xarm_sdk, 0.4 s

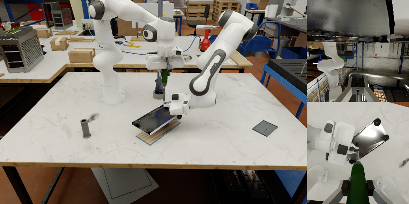R 412 23 370, 0 0 -100, 19 -98 0, 30. L 412 35 177, -17 -96 -22, 99 -17 0, 2. Camera 1458 -22 805, -86 -1 -51, -2 100 0
right.set_servo_cartesian([411.9, 23.0, 369.8, 179.9, 0.2, 10.9])
right.set_gripper_position(324)
left.set_servo_cartesian([412.5, 34.8, 177.2, 179.8, 77.3, 79.9])
left.set_gripper_position(20)

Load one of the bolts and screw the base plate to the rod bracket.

right.set_servo_cartesian([412.1, 23.3, 363.7, 179.9, 0.1, 14.6])
right.set_gripper_position(218)
left.set_servo_cartesian([412.5, 34.8, 177.3, 179.8, 77.3, 79.9])
left.set_gripper_position(0)
